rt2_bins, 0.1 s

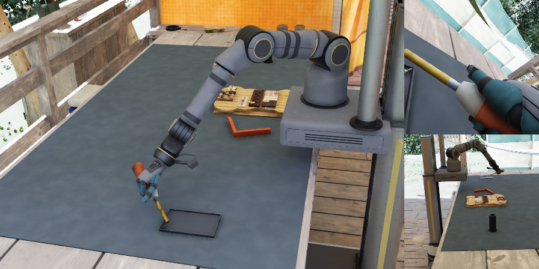R 509 424 29, 12 15 -98, 60 78 19, 0, tips 58 79 65, 17 26 67, 4 21 56. Base. Camera 33 1505 831, 24 -85 -46, -97 -26 -4

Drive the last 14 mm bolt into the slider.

0 123 124 126 127 135 115 255 128 128 128 128 128 128 128 128 128 128 128 128
